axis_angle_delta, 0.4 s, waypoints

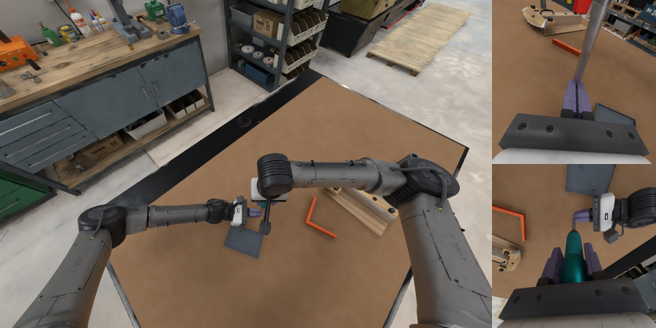R 391 -61 268, 2 0 -100, -1 100 0, 34. L 389 -46 77, 0 -96 -26, -100 -1 0, 1. Base. Head 0 60. Camera 227 0 765, 50 0 -87, 0 -100 0

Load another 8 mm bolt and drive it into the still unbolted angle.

right position: 0.0 0.0 0.1; rotation: 0.87 -0.49 0.00 0.3; gripper: 0.0
left position: 0.0 0.0 0.0; gripper: 0.0
base: 0.0 0.0 0.0
